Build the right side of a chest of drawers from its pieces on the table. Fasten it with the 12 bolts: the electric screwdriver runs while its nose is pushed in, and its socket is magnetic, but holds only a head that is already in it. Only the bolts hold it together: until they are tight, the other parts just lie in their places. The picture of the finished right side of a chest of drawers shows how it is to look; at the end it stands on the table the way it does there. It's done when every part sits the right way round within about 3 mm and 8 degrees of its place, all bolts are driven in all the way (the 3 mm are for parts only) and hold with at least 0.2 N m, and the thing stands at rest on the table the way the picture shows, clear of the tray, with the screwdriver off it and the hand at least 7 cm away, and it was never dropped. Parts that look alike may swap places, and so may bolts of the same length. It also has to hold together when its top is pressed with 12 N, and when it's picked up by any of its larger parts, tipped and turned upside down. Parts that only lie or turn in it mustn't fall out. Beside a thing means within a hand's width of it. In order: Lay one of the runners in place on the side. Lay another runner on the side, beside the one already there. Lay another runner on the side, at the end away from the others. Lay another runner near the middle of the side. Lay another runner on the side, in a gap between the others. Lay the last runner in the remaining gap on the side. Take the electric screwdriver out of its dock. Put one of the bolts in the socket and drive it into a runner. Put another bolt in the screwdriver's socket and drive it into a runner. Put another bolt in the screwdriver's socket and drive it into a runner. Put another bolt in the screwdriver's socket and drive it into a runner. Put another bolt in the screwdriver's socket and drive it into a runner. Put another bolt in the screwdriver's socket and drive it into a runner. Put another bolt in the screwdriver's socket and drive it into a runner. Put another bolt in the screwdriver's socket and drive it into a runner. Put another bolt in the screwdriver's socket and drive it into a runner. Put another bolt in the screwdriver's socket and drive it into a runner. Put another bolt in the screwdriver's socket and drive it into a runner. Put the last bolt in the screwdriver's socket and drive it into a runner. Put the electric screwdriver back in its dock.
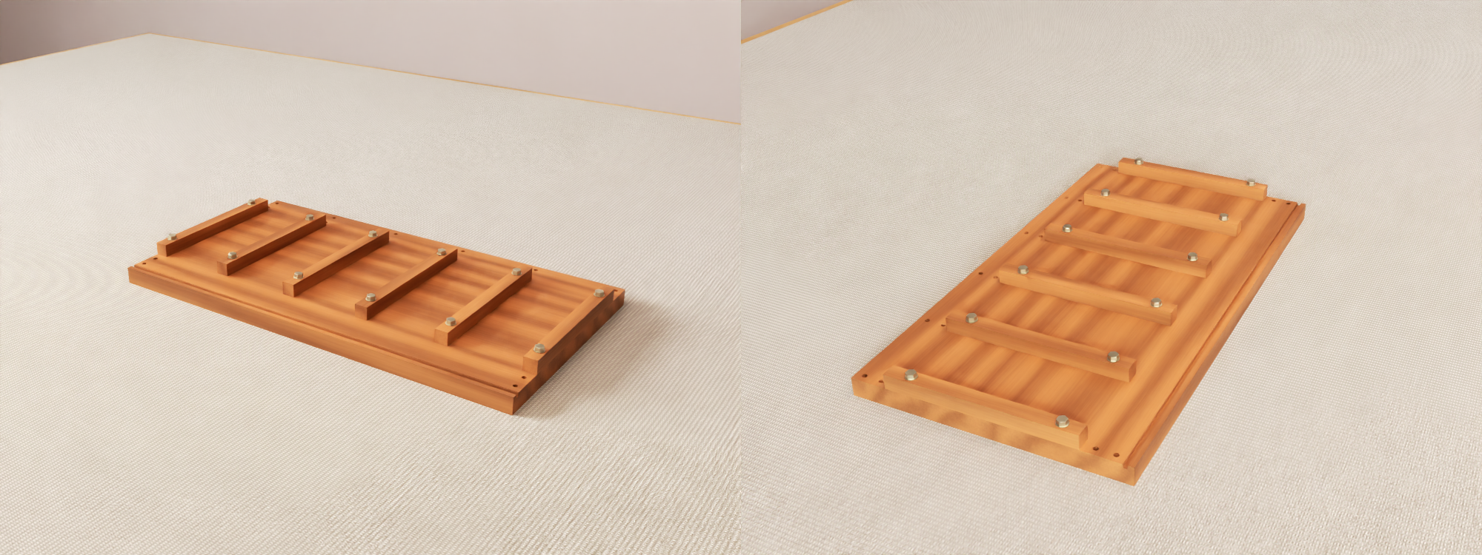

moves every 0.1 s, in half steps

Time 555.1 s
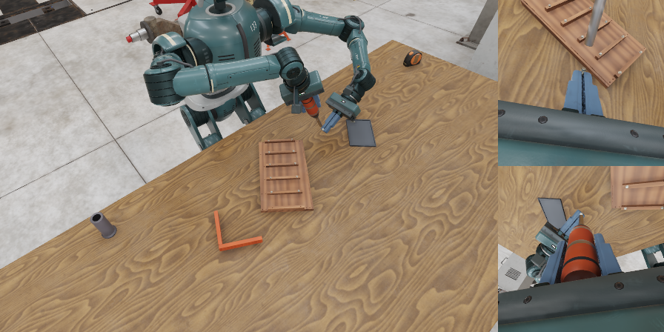C550 R535652433535589529407536499036e441600399 L550691446436556448436499577002e589650549

hold
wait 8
L497496499
L495492496
L493486492
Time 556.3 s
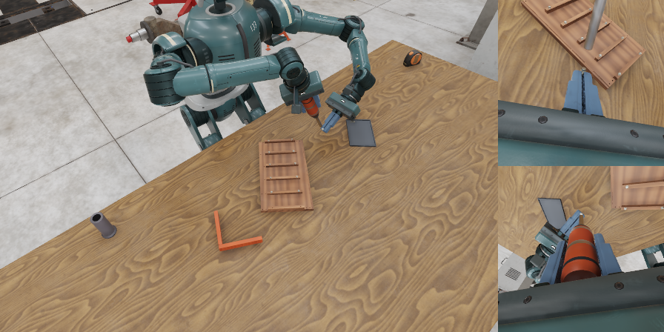C550 R535652433535589529407536499036e441600399 L549690445436556448436499577002e589649548

L490482492
L489480493
L491482494
L494484494
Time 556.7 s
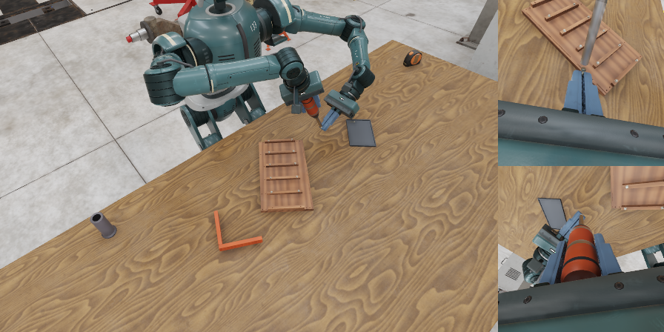C550 R535652433535589529407536499036e441600399 L547686443436556448436499577002e589648547

L497486495
L498490497
hold
L497496499
